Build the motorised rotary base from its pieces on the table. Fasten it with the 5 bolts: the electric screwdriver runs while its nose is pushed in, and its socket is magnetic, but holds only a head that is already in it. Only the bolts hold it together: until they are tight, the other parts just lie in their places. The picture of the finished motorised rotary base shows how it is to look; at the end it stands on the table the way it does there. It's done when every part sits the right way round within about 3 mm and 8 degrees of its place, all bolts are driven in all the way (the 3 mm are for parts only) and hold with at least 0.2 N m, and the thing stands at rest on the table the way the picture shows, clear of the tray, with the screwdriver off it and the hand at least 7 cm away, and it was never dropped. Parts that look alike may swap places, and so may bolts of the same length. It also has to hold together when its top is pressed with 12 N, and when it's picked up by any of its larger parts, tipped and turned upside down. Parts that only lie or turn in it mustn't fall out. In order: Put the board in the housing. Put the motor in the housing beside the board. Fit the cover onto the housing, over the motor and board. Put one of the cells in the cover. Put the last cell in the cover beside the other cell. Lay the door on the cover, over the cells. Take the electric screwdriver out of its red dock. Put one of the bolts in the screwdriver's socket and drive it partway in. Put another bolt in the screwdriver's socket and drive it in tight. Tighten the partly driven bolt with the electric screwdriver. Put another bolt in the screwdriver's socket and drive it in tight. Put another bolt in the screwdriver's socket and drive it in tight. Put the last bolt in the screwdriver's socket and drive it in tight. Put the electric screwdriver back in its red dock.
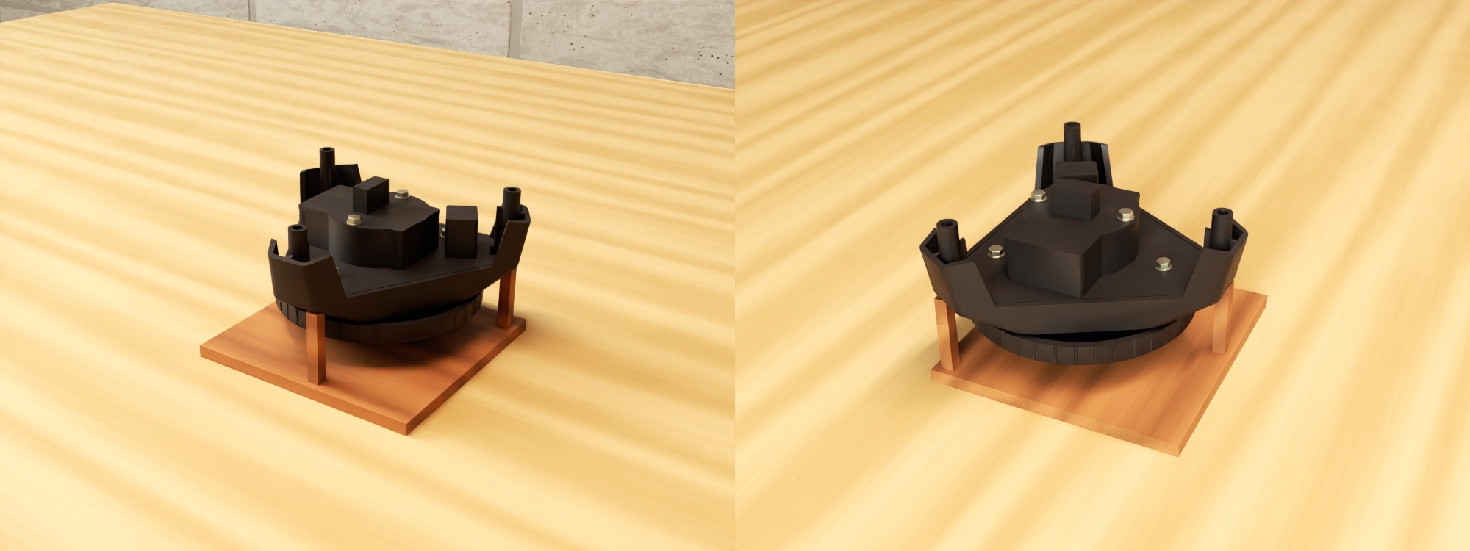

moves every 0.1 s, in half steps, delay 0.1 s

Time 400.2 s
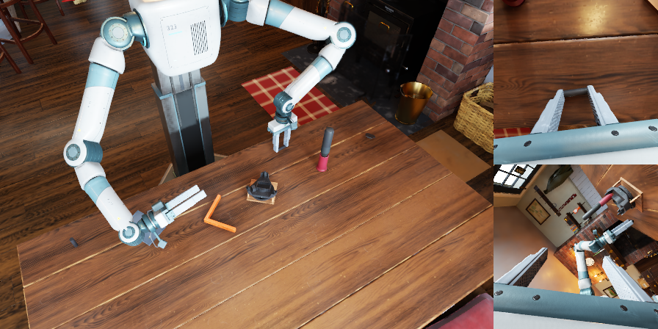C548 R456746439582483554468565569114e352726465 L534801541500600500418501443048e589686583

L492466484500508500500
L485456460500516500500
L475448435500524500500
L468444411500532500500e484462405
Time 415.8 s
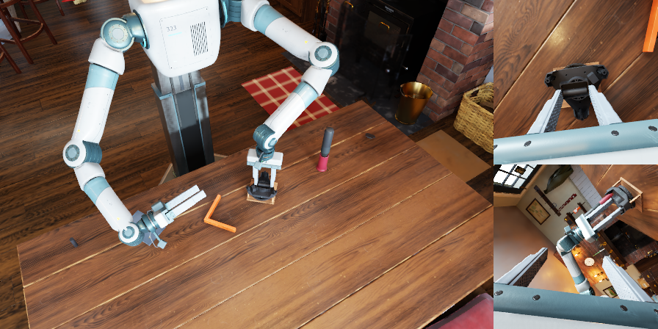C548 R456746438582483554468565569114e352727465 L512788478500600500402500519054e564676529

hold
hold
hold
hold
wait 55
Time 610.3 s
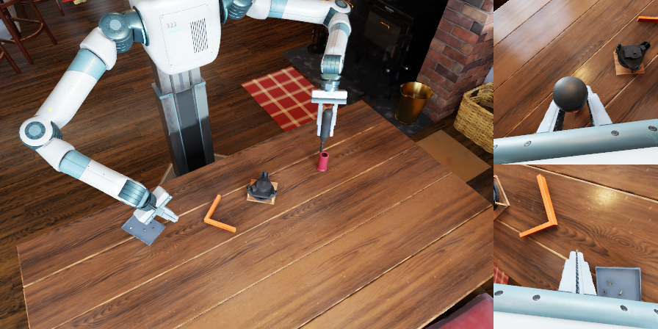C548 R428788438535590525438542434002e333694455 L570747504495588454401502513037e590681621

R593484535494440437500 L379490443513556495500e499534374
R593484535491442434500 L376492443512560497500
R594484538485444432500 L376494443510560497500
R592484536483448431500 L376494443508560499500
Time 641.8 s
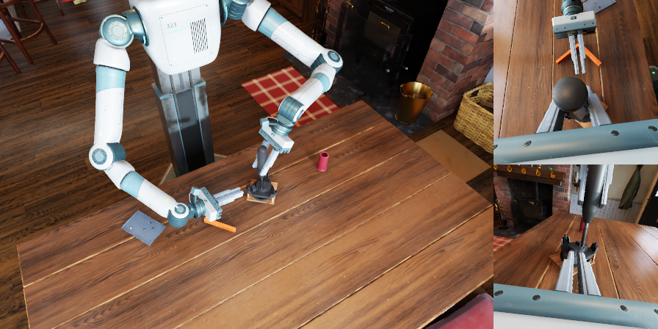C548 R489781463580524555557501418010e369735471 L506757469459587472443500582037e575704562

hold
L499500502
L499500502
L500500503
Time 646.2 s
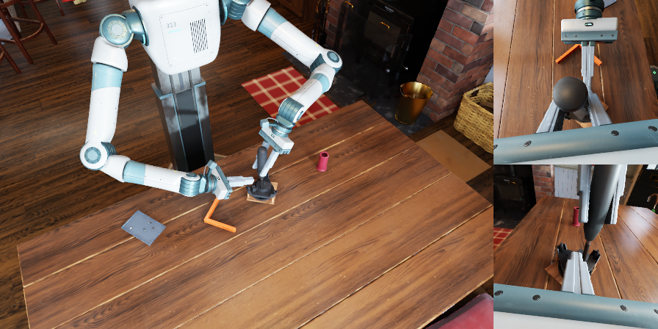C548 R501777474582542539542501409000e364729466 L506759469459587472443500582037e574704562

R557520531
R549518525500502500500 L500504503
R538516520
R522514511 L498504503
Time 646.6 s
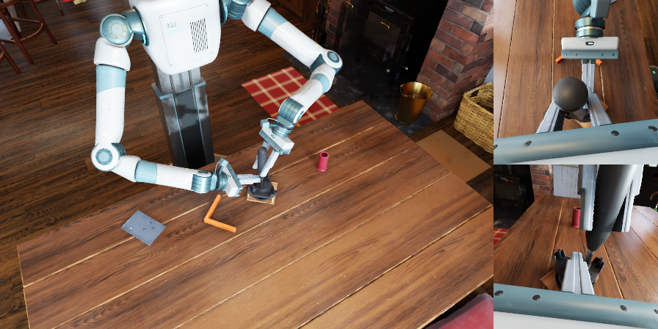C548 R510780478582542538542501409000e373732467 L507759469459587472443500582037e574704562

R511510505
R503506502
R500504503 L496502502
R499504502 L497502500
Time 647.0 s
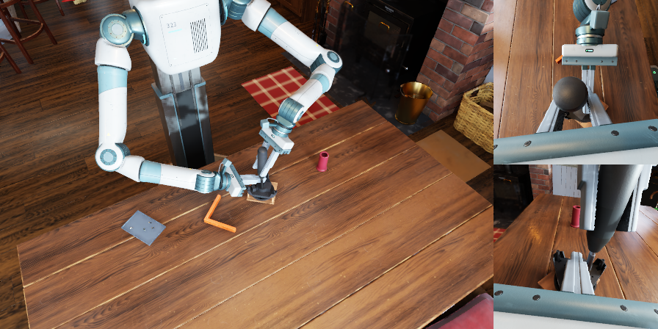C548 R512782479582542538541501409000e376733468 L506759469459587472443500582037e574704562

hold
L499504502
hold
R499506502 L498504503
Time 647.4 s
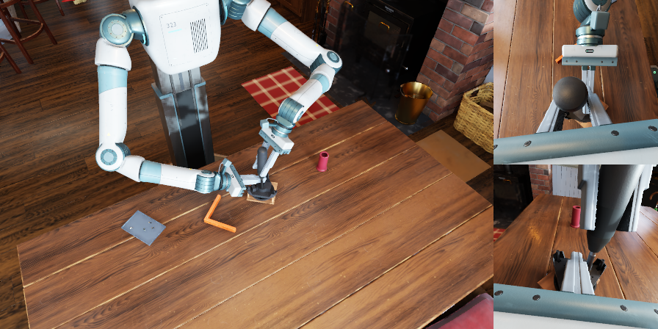C548 R513782479582542538541501409000e376733468 L506759469459587472443500582037e574704562

hold
hold
hold
R496508502
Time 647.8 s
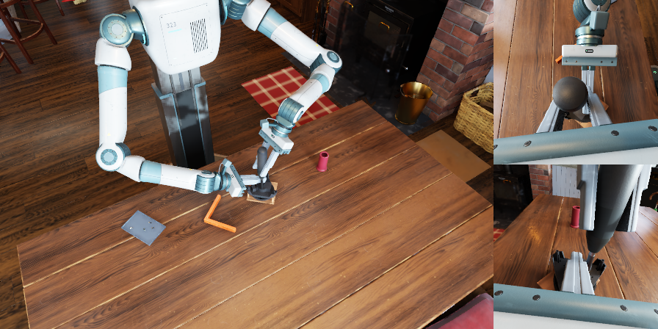C548 R513782479583542538541501409000e376734469 L506759469459587471443500582037e574705562

hold
L499502502
hold
hold
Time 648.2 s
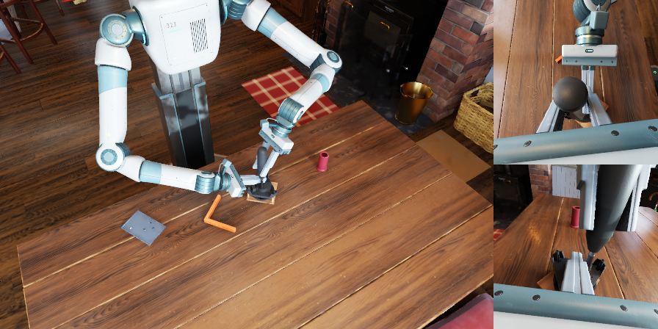C548 R513782479583542538541501409000e376734469 L506759469459587471443500582037e574705562

hold
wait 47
L499500502
L499496502
L498494503
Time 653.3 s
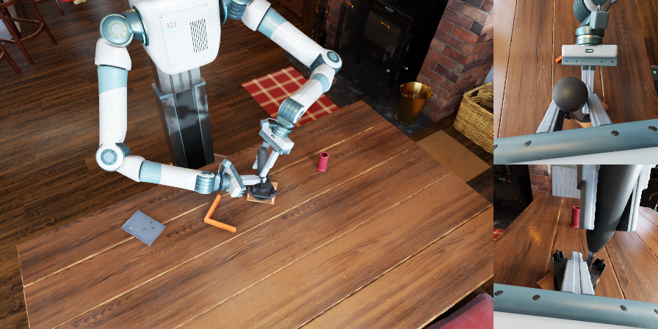C548 R513782479583542538541501409000e376734469 L506759469459587472443500582037e574705562

L498490503
L498486503
L499480502
L499476502
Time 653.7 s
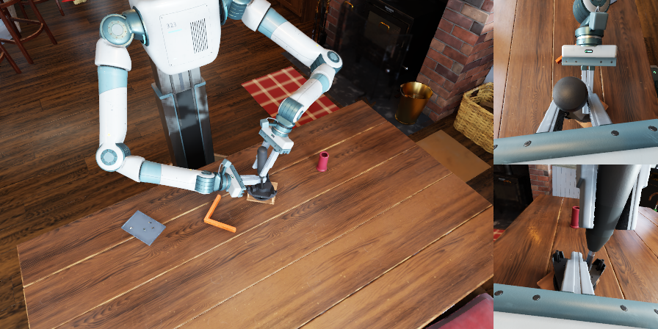C548 R513782479583541538541501409000e376734469 L506758469459587471443500582037e575704563

L499472502
L499472502
R496506502 L499470502
R496502502 L499470502
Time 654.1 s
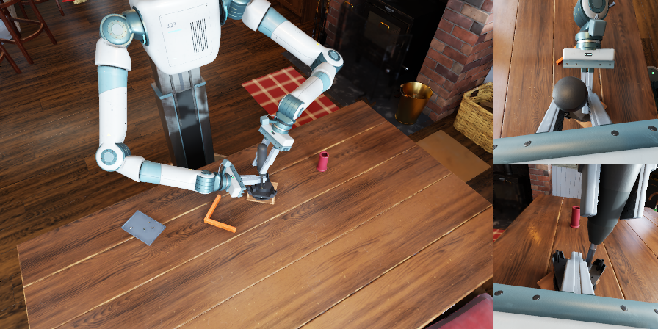C548 R513782479583542538541501409000e376734469 L506755469459587472443500582037e575703562

R488492499 L499470502
R476480493 L499470502
R457466484 L499470502
R440456474497498500514 L499468502
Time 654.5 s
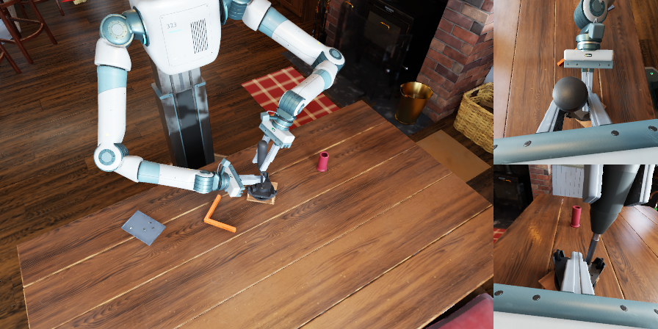C548 R511781478582542538541501409000e374733468 L506750469459587472443500582037e576701561

R423462467490496503509 L497470500500502500500
R409472462480492503500 L494470501
R393490457465484507500 L488476499500508500500
R382506455455476512500 L478480496500516497500
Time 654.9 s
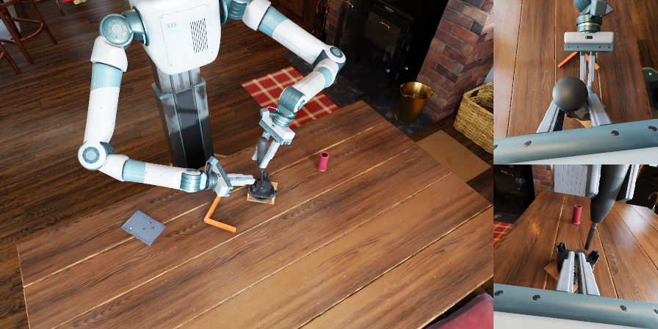C548 R498775473581546537544496410008e364727464 L506746469459587472444500583037e576699560

R372516452445470515500e427428468 L466486493500526497500
R369522450443466518500 L455490490501536496500
R367524449442462520500 L451494489502540497500
R368524447443460521500 L447496489501542498500
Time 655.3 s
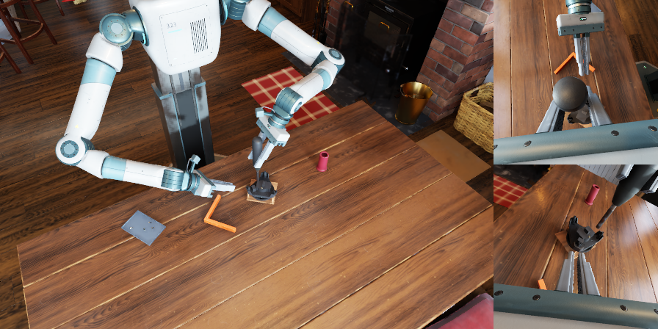C548 R478778464571563533558474423008e351716460 L501744467456588479457500590037e574698555

R368524447446458520500 L447496489500542500500
R368522447448454522500 L447494489499544502500
R368522447451452524500 L447496492499544502500
R368522447453450525500 L450496491499540502500
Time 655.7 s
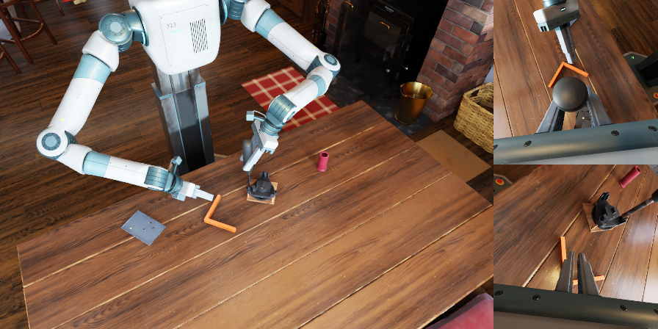C548 R459782457558577527575463445008e341706457 L493745465453588489476500597037e568697545

R368522447456450527500 L459496492499534502500
R368522447459448527500 L469494495498526503500
R368522447462448529500 L481494499
R368524447463446530500 L492494501499508502500
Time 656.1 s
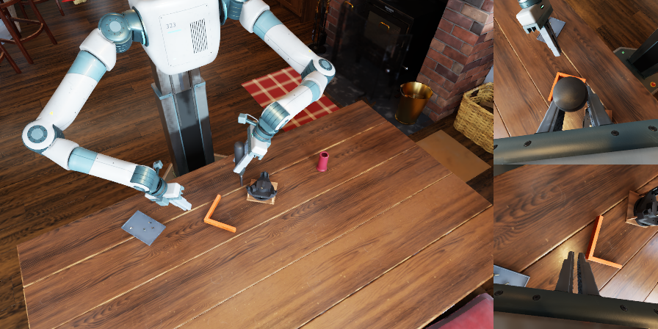C548 R435786446537591518592465483008e333698457 L485745463451587499498500600037e562696537

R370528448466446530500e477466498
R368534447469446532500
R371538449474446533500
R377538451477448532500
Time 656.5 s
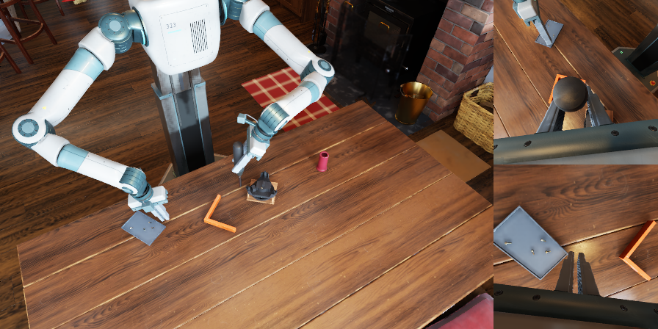C548 R414791438518598509597481517008e328692457 L485744463450587500500500600037e561697536

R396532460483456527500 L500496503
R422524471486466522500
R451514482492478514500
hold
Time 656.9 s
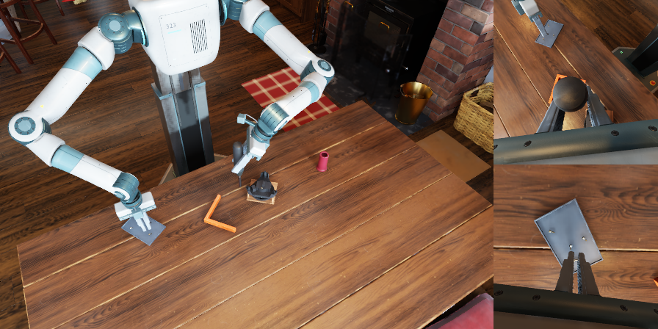C548 R397797431502600502591497541008e326690458 L484744463450587500500500600037e561697536

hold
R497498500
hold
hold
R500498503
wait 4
